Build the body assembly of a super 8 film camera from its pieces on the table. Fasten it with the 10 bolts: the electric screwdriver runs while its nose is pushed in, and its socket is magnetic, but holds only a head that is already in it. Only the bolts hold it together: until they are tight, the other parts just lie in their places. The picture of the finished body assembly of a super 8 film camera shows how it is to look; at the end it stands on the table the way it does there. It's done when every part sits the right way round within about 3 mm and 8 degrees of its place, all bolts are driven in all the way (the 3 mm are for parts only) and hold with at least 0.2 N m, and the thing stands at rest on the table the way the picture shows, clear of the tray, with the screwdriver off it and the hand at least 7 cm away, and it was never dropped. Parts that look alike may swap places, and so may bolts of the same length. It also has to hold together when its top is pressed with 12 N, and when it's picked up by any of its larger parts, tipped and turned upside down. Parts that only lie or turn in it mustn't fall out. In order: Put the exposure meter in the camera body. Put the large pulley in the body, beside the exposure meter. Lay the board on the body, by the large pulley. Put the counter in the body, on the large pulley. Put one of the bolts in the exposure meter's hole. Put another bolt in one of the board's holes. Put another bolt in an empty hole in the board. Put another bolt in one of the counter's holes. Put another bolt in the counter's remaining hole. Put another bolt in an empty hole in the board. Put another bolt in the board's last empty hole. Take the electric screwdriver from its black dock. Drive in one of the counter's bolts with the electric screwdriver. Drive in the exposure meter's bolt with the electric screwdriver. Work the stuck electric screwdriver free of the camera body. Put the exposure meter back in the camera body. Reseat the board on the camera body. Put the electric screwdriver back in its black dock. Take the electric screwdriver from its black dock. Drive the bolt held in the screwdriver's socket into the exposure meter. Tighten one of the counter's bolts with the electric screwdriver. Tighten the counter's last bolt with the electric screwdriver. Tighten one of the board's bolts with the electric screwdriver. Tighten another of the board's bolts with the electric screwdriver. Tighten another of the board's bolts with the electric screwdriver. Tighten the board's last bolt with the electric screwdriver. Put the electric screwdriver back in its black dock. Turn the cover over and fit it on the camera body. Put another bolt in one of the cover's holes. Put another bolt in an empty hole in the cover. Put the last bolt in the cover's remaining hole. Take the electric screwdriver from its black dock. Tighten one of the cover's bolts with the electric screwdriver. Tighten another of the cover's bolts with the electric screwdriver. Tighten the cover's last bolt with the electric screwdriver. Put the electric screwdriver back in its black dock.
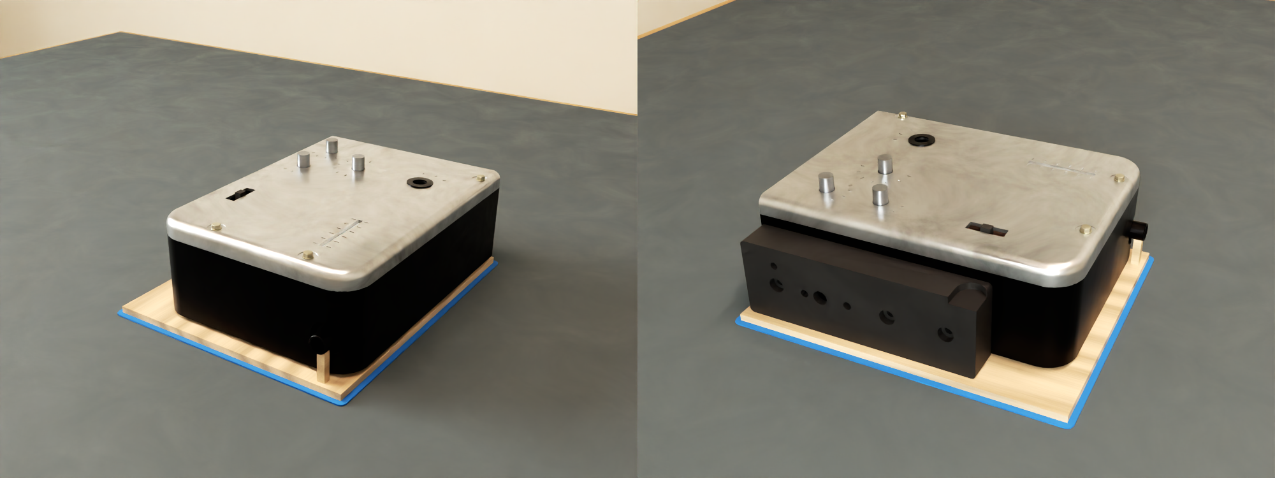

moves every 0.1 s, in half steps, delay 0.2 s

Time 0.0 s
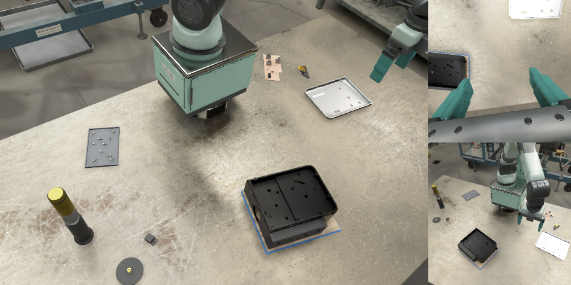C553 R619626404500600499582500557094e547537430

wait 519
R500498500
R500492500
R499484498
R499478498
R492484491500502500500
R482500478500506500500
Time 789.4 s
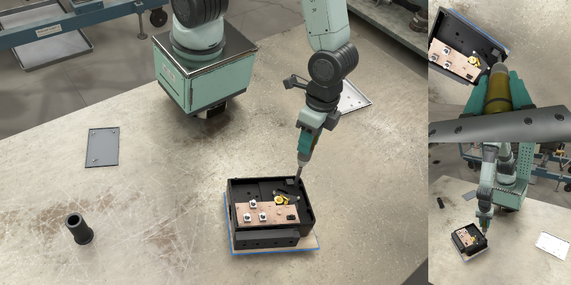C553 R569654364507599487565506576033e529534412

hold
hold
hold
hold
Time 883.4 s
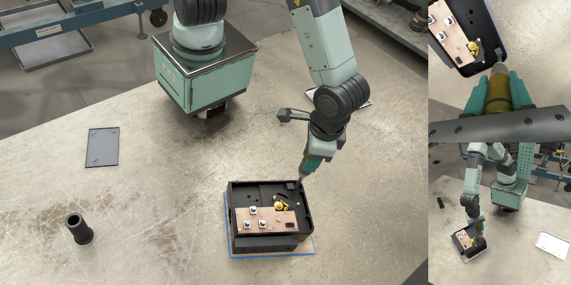C553 R569656354508600506518493598033e523543395

hold
hold
hold
hold
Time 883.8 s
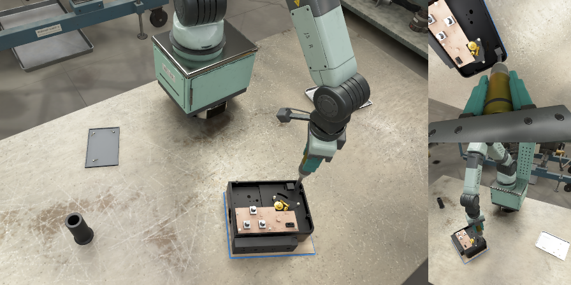C553 R569656354508600506518493598033e523543395

hold
hold
hold
R493508497
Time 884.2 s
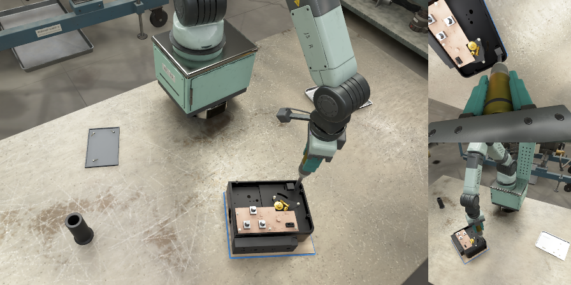C553 R569656354508600506518493598033e523543395

R496506498502500496500
R497504499501500497500
R498504501501500497500
R498502501499500498500
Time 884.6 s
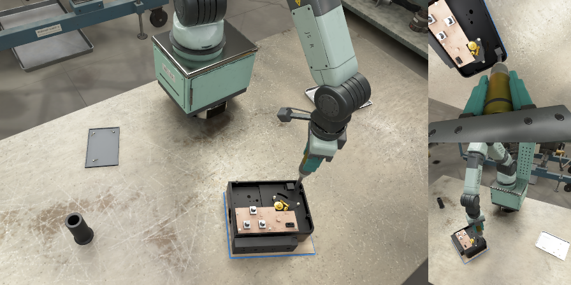C553 R569656355507600505518493598033e524543395

R501502502500500500500
R501502502500502500500
R501500502498502501500
R504500502498500501500
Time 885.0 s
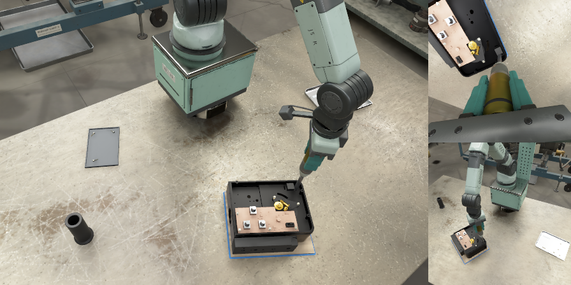C553 R570656355506600504518495598033e524542396

R504498502498500501500
R504498502498500501500
hold
hold
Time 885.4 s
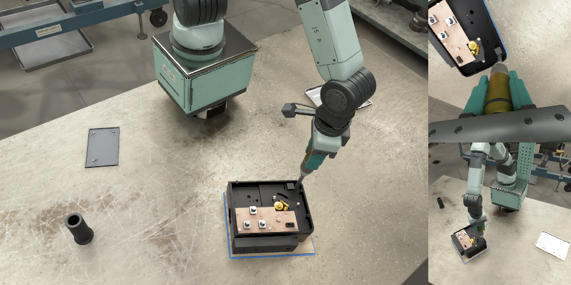C553 R570655356504600503518497598033e526542398

R500498500500500500500
hold
hold
hold
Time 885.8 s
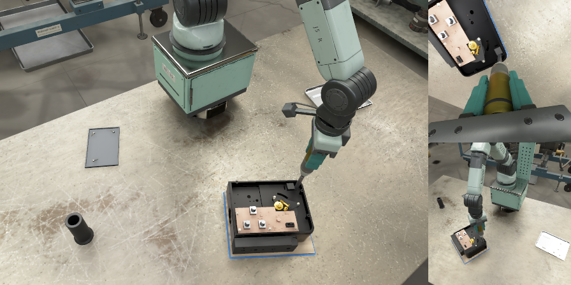C553 R570655356504600502518497598033e526542398

hold
R500498500501500497500
hold
hold
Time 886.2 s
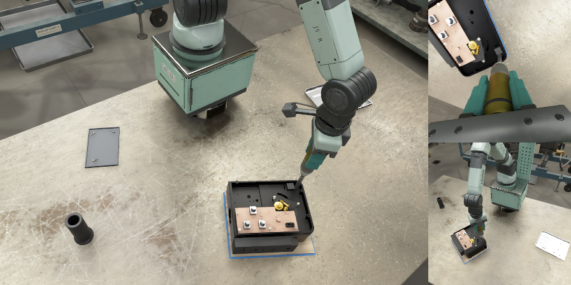C553 R570655356504600502518497598033e526542398

hold
hold
hold
hold
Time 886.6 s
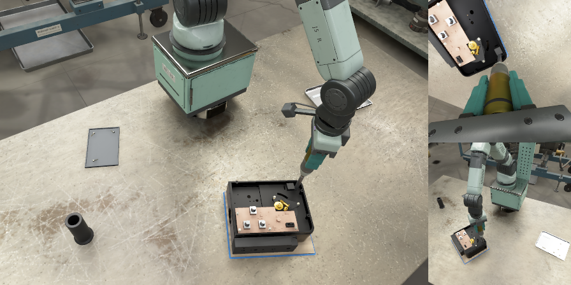C553 R570655356504600502518497598033e526542398

hold
hold
hold
hold
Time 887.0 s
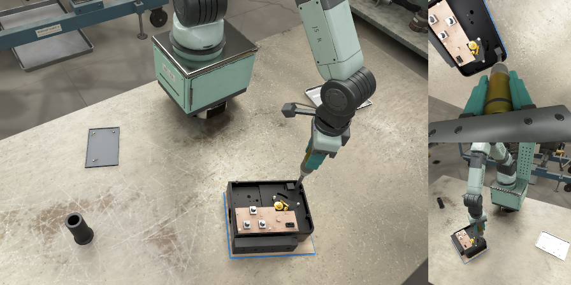C553 R570655356504600502518497598033e526542398

hold
hold
R503498501501500497500
hold
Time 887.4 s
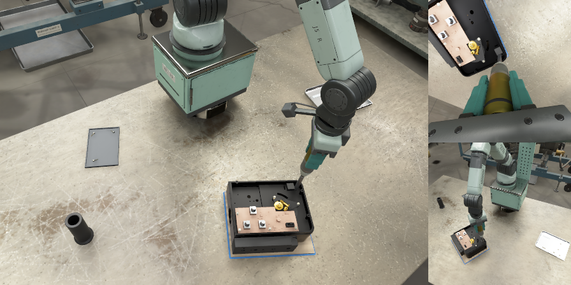C553 R570655356504600502518497598033e526542398

hold
hold
hold
hold
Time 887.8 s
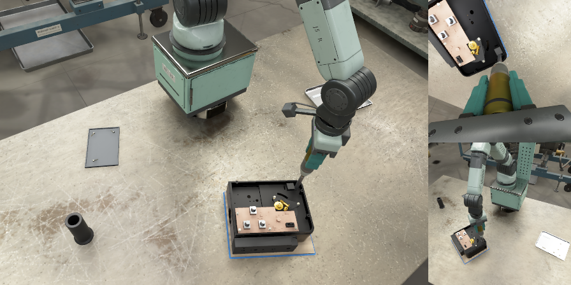C553 R570655356504600502518497598033e526542398

hold
hold
hold
hold
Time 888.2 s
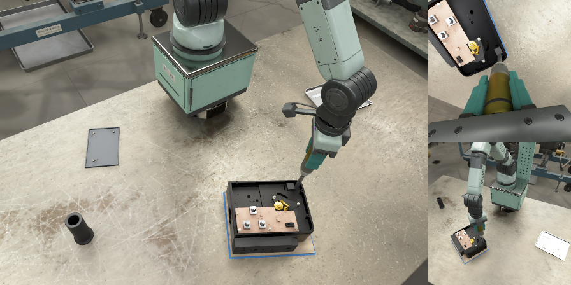C553 R570655356504600502518497598033e526542398

hold
hold
hold
hold
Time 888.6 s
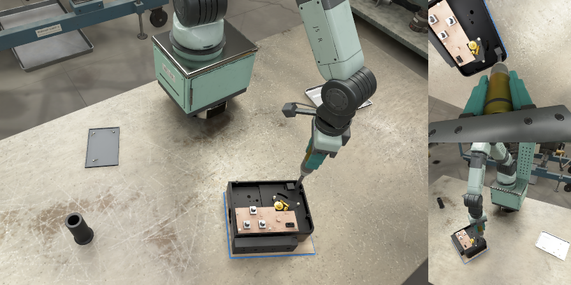C553 R570655356504600502518497598033e526542398

hold
hold
hold
hold
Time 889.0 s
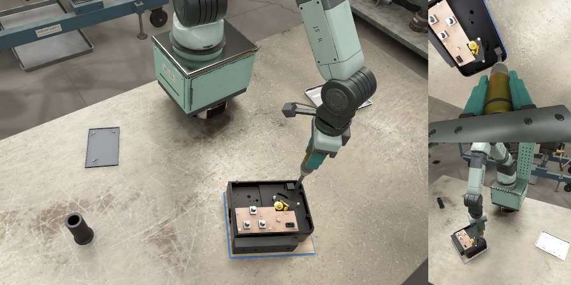C553 R570655356504600502518497598033e526542398

hold
hold
hold
hold
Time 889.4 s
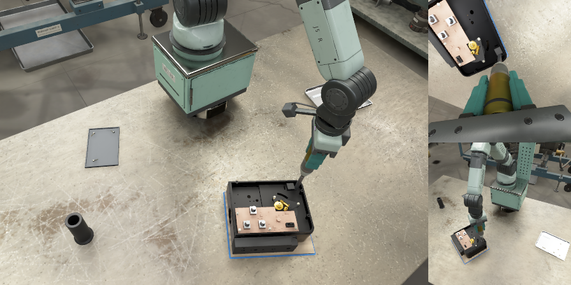C553 R570655356504600502518497598033e526542398

hold
hold
hold
hold
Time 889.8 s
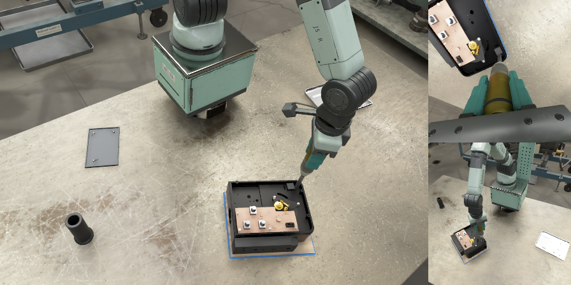C553 R570655356504600502518497598033e526542398

hold
hold
hold
hold
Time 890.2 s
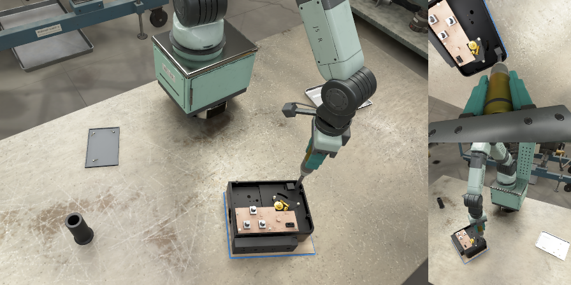C553 R570655356504600502518497598033e526542398

hold
hold
R500498500
hold
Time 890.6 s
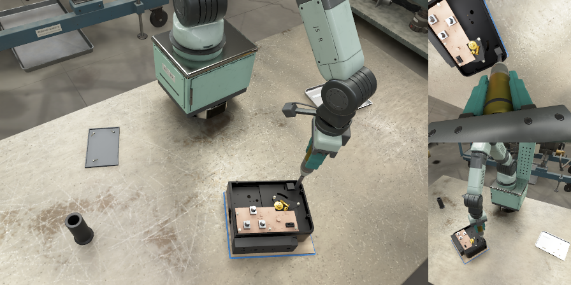C553 R570655356504600502518497598033e526542398

hold
hold
hold
hold
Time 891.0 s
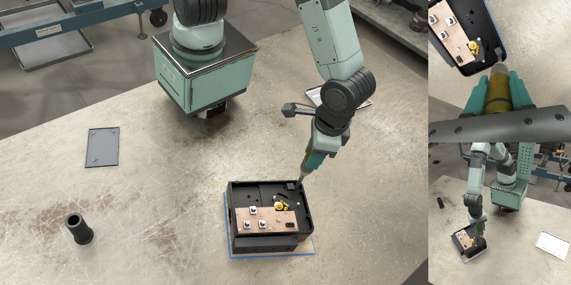C553 R570655356504600502518497598033e526542398

hold
hold
hold
hold
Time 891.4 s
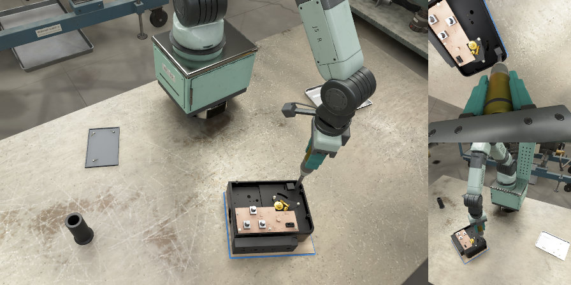C553 R570655356504600502518497598033e526542398

hold
hold
hold
hold
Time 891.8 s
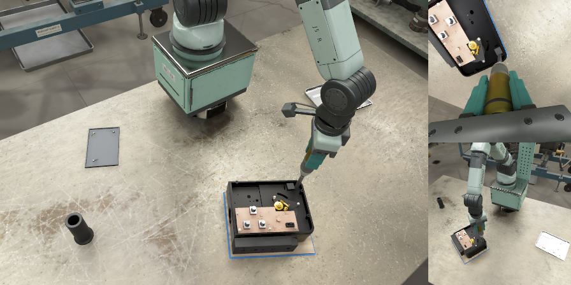C553 R570655356504600502518497598033e526542398

hold
hold
hold
hold
